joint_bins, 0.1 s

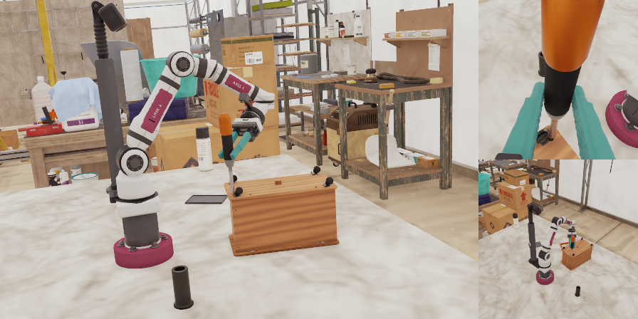R joints -6 27 97 -86 139 -82, 254 -100 294, -65 -59 -48, -66 75 -3, 29. Camera -60 -1504 608, 23 95 -22, 96 -25 -8

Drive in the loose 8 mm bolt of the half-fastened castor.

128 128 128 128 128 128 1
